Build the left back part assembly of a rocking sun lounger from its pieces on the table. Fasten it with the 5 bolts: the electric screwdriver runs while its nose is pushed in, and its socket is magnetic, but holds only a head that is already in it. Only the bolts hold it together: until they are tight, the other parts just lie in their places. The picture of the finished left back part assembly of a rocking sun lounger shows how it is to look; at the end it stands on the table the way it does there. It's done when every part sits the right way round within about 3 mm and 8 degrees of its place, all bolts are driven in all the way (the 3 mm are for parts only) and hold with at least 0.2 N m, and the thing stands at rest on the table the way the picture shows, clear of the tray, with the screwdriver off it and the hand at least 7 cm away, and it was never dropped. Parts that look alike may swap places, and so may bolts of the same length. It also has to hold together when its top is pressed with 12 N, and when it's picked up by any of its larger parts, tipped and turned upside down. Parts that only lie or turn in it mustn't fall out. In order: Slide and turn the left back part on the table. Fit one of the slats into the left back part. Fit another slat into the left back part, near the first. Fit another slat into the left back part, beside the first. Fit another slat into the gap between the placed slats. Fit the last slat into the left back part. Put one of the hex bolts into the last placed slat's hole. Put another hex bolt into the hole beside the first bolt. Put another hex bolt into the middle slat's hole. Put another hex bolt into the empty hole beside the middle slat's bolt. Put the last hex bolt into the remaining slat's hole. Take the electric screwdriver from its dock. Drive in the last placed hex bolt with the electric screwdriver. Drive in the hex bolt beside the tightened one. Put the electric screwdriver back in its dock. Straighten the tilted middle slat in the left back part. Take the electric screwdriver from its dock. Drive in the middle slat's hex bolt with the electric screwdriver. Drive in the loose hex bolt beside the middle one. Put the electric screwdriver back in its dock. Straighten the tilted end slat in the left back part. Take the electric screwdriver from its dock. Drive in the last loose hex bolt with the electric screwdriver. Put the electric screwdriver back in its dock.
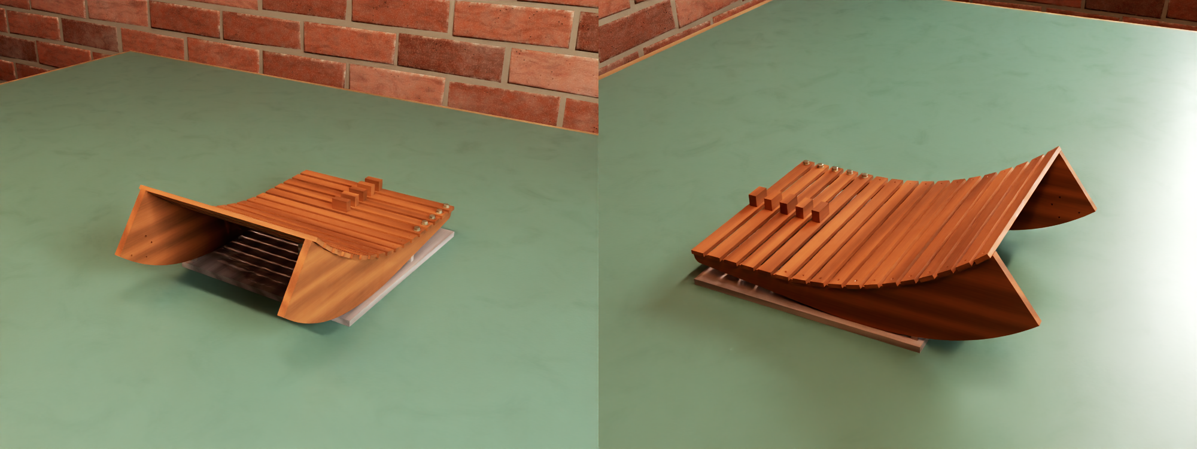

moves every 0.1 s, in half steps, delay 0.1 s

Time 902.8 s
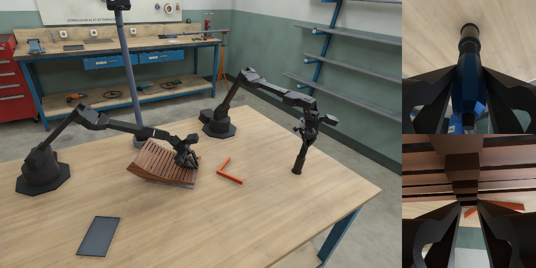C533 R500678449567573487523496597017 L623650461523597499509499600028

hold
hold
hold
hold
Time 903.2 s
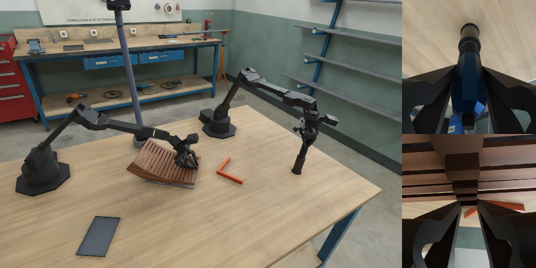C533 R500678449567573487523496597017 L623650461523597499509499600028

hold
hold
hold
hold
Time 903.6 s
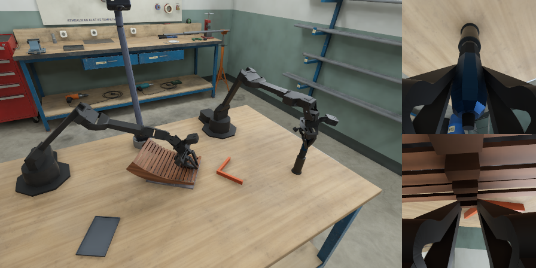C533 R500678449567573487523496597017 L623650461523597499509499600028

hold
hold
hold
hold
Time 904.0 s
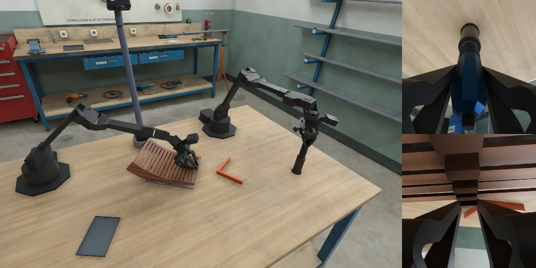C533 R500678449567573487523496597017 L623650461523597499509499600028

hold
hold
hold
hold
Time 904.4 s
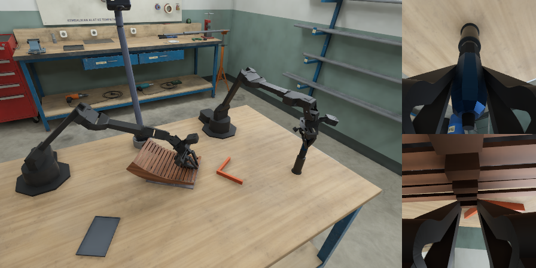C533 R500678449567573487523496597017 L623650461523597499509499600028

hold
hold
hold
hold
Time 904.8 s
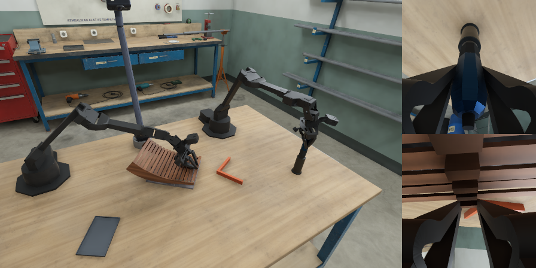C533 R500678449567573487523496597017 L623650461523597499509499600028

hold
hold
hold
hold
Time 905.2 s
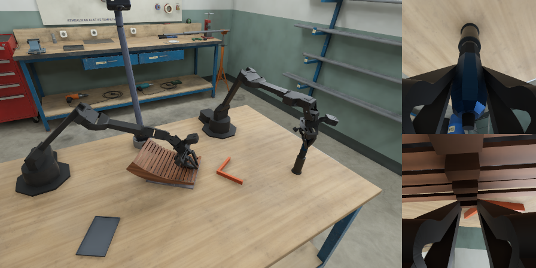C533 R500678449567573487523496597017 L623650461523597499509499600028

hold
hold
hold
hold
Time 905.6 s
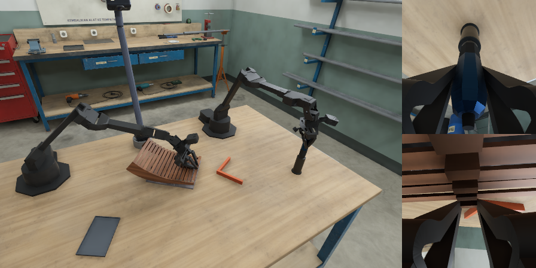C533 R500678449567573487523496597017 L623650461523597499509499600028

hold
hold
hold
hold
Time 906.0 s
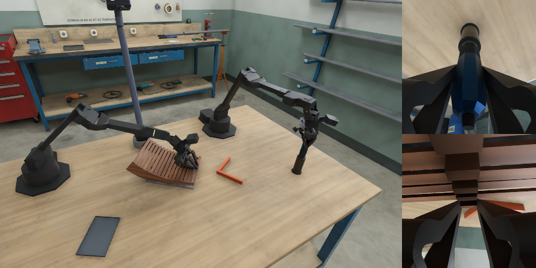C533 R500678449567573487523496597017 L623650461523597499509499600028

hold
hold
hold
hold
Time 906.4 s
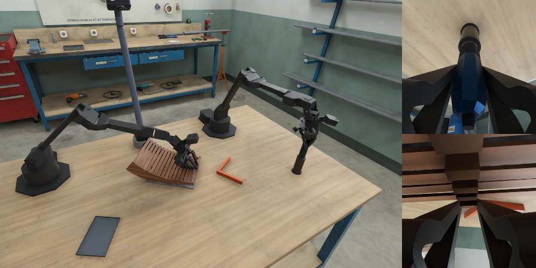C533 R500678449567573487523496597017 L623650461523597499509499600028

hold
hold
hold
hold
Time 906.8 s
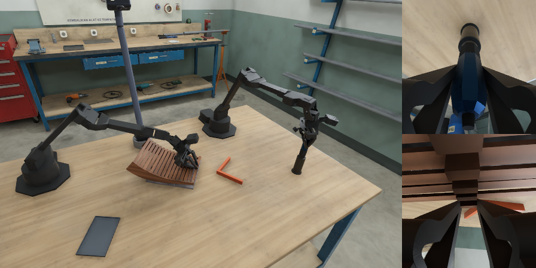C533 R500678449567573487523496597017 L623650461523597499509499600028

hold
hold
hold
hold
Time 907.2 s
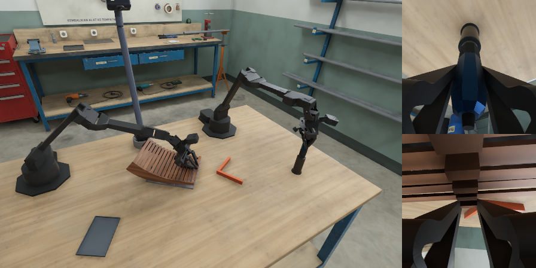C533 R500678449567573487523496597017 L623650461523597499509499600028

hold
hold
hold
hold
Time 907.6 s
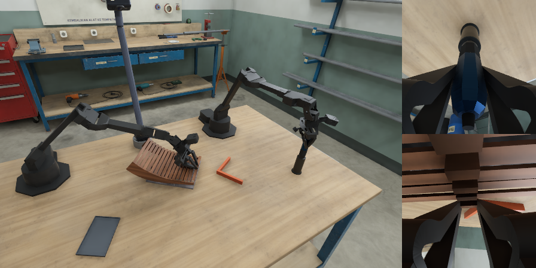C533 R500678449567573487523496597017 L623650461523597499509499600028

hold
hold
hold
hold
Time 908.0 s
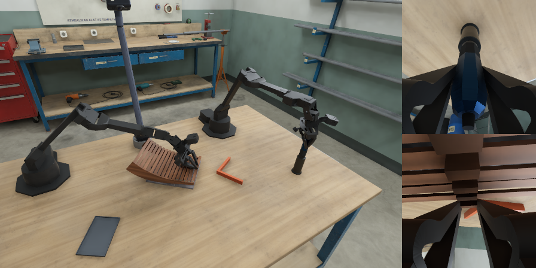C533 R500678449567573487523496597017 L623650461523597499509499600028

hold
hold
hold
hold
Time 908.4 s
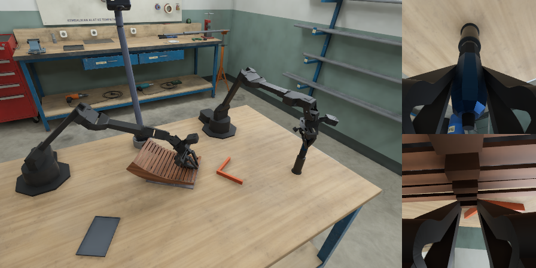C533 R500678449567573487523496597017 L623650461523597499509499600028

hold
R510460501
R508454501501500490500
R508450501
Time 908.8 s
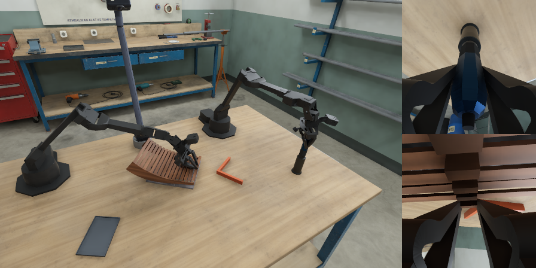C533 R500678449567573487523496597017 L623650461523597499509499600028

R508444501
R508442501
R508442499501500488500
hold
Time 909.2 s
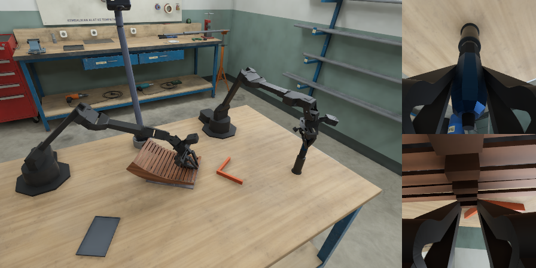C533 R500678449567573487523496597017 L623650461523597499509499600028

hold
hold
R510442499
hold
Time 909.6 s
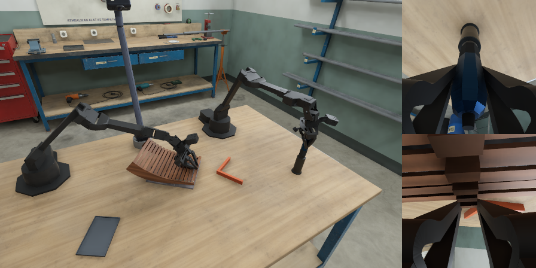C533 R500678449568572487522496597017 L623650461523597499509499600028

R508442497
hold
hold
hold
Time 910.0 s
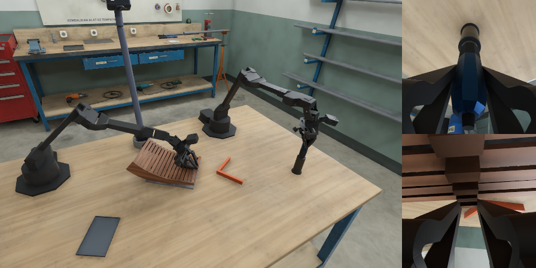C533 R500678449568572487522496597017 L623650461523597499509499600028

R508442495
R506454495501502492500
R504470494501502494500
R502482496500502496500
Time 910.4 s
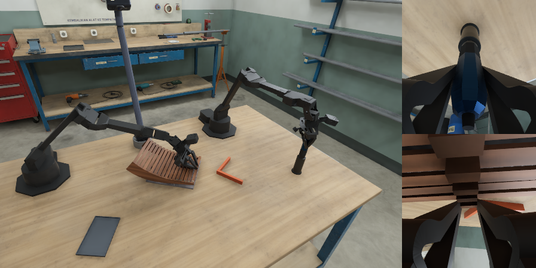C533 R500678449568572487522496597017 L623650461523597499509499600028

R500490498500500498500
R500494500
R498496500500500500500
hold
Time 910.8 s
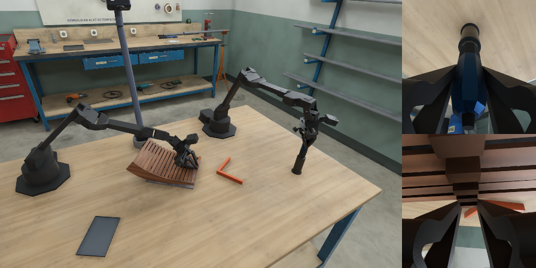C533 R500678449568572487523496597017 L623650461523597499509499600028

hold
R500492500
R500488500500500498500
R502486500
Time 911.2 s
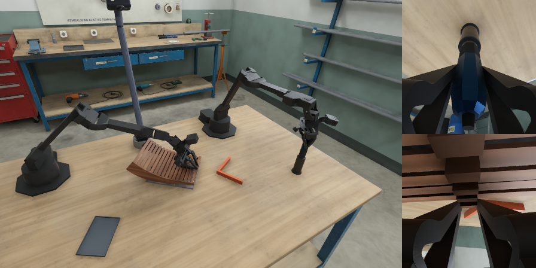C533 R500678449568572487523496597017 L623650461523597499509499600028

R502484500
hold
hold
hold
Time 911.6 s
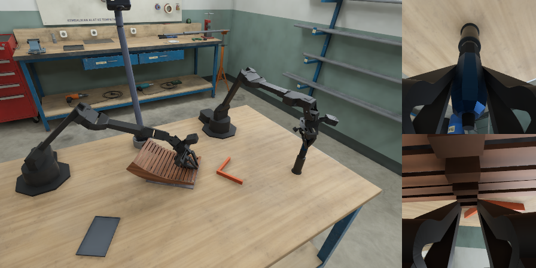C533 R500678449568572487523496597017 L623650461523597499509499600028

hold
hold
hold
hold
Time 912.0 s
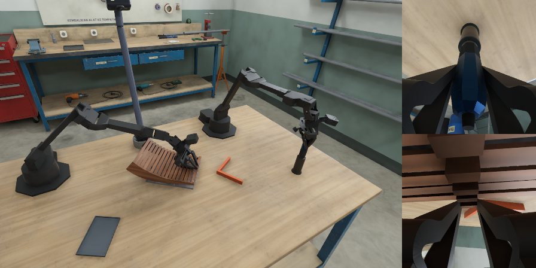C533 R500678449568572487523496597017 L623650461523597499509499600028

hold
hold
hold
hold
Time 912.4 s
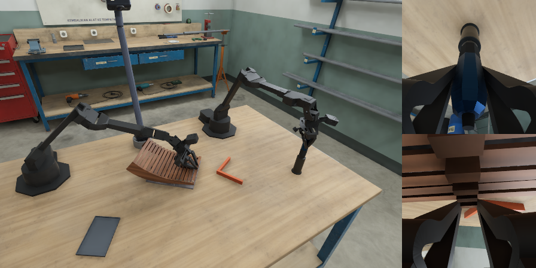C533 R500678449568572487523496597017 L623650461523597499509499600028

hold
hold
hold
hold
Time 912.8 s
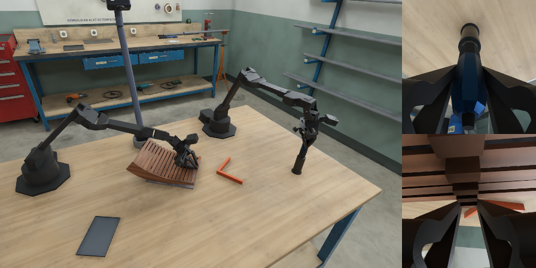C533 R500678449568572487523496597017 L623650461523597499509499600028

hold
hold
hold
hold
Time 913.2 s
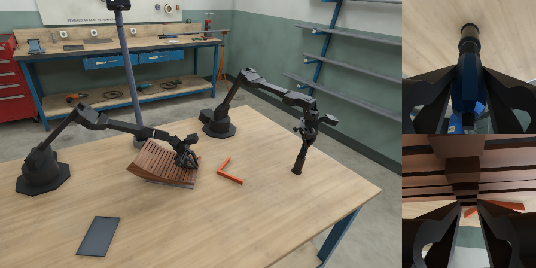C533 R500678449568572487523496597017 L623650461523597499509499600028

hold
hold
hold
hold
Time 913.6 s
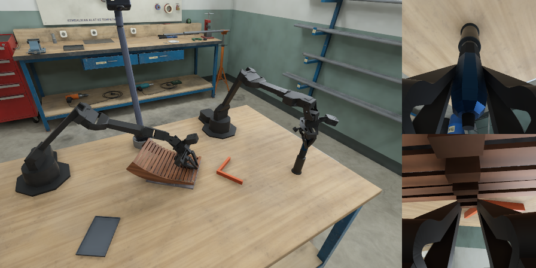C533 R500678449568572487523496597017 L623650461523597499509499600028

hold
hold
hold
hold
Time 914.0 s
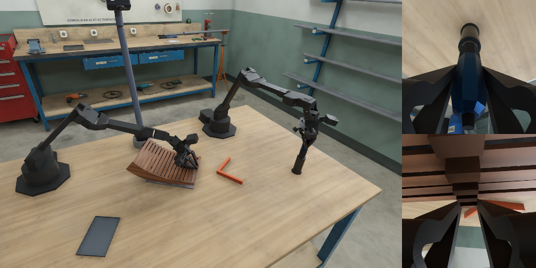C533 R500678449568572487523496597017 L623650461523597499509499600028

hold
hold
hold
hold
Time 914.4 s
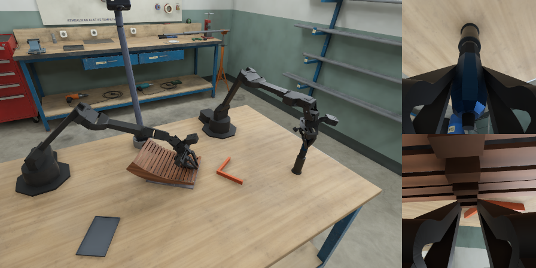C533 R500678449568572487523496597017 L623650461523597499509499600028

hold
hold
hold
hold
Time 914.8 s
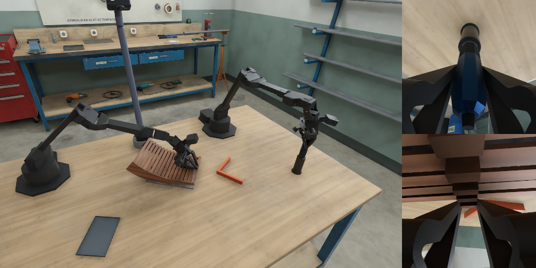C533 R500678449568572487523496597017 L623650461523597499509499600028

hold
hold
hold
hold
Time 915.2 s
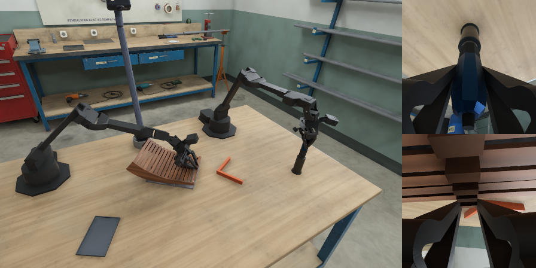C533 R500678449568572487523496597017 L623650461523597499509499600028

hold
hold
hold
hold
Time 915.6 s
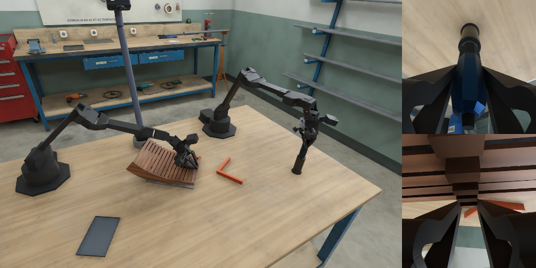C533 R500678449568572487523496597017 L623650461523597499509499600028

hold
hold
hold
hold
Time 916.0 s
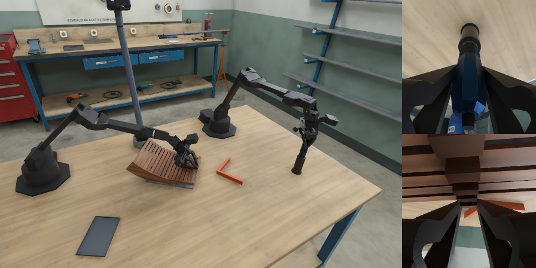C533 R500678449568572487523496597017 L623650461523597499509499600028

hold
hold
hold
hold
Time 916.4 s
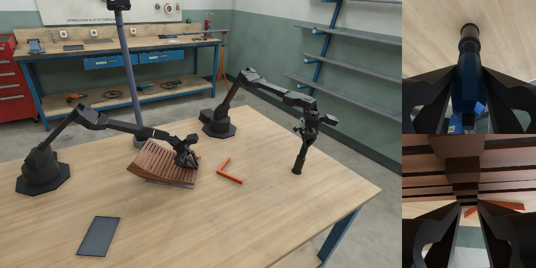C533 R500678449568572487523496597017 L623650461523597499509499600028

hold
hold
hold
hold
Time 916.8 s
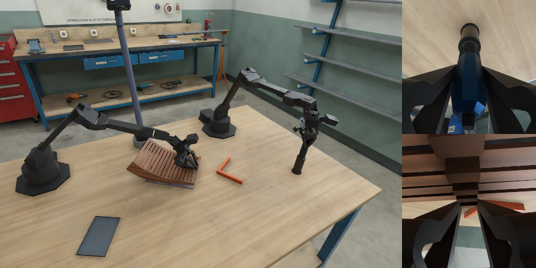C533 R500678449568572487523496597017 L623650461523597499509499600028

hold
hold
hold
hold
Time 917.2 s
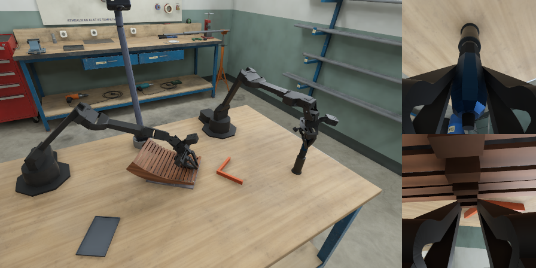C533 R500678449568572487523496597017 L623650461523597499509499600028

hold
hold
hold
hold
